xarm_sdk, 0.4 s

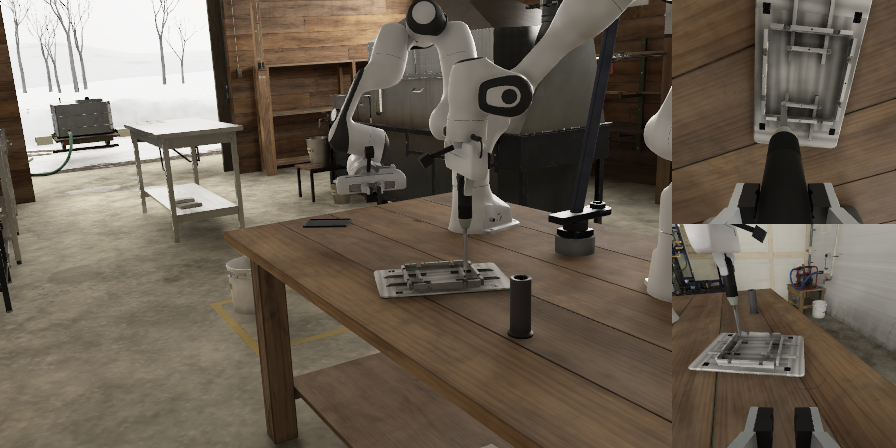R 409 -342 175, 33 94 -13, 94 -33 -1, 14. L 391 41 232, 5 -2 -100, -34 -94 0, 31. Camera 1281 1202 523, -42 -87 -24, -89 45 -6
right.set_servo_cartesian([408.5, -342.0, 175.0, -176.6, -82.5, 67.1])
right.set_gripper_position(147)
left.set_servo_cartesian([391.4, 40.7, 232.4, 179.9, -3.2, -19.9])
left.set_gripper_position(334)

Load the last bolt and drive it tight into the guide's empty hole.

right.set_servo_cartesian([408.5, -341.9, 175.0, -176.4, -82.5, 66.9])
left.set_servo_cartesian([392.8, 42.4, 227.7, 180.0, -3.3, -19.9])
left.set_gripper_position(4)
